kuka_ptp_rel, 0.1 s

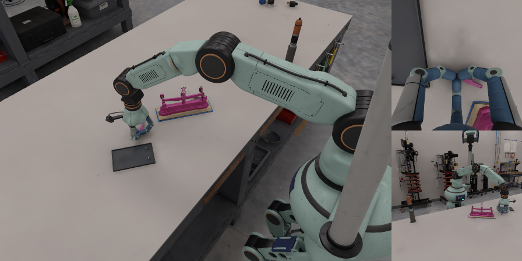R joints -13 63 54 -2 55 77, 624 154 2, 0 0 -100, 46 -89 0, 6, tips 0 -11 131, 10 5 131, -10 5 131. Torso joints 253. Base. Camera -17 634 836, 42 -55 -73, -80 -60 -1

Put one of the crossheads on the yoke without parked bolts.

PTP_REL {A1 -0.04, A2 -0.30, A3 0.24, A4 -0.01, A5 0.05, A6 0.04}
GRIP(0.0)
SET_middle({middle_x 0.2, middle_y -1.1, middle_z 0.6})
